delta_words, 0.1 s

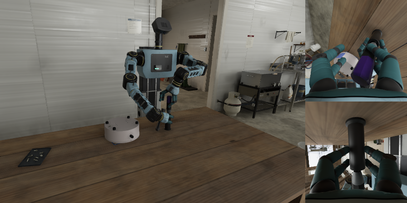R 115 479 1132, 47 43 77, -85 -4 53, 29, tips 18 -20 130, 19 24 130, -19 26 131, -19 -20 131. L 96 370 1158, -42 90 11, 75 41 -51, 50, tips 21 32 131, 19 -34 131, -19 -34 131, -19 40 131. Base. Camera 1320, 1 30 95, 100 -2 0

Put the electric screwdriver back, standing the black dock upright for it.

R left 1 down 5 away 2 tipaway 0 close 15t500522491i501470487m501464482r501531485 L down 7 away 1 tipaway 0 open 3t498501499i500500500m500500500r500493500 B500500500
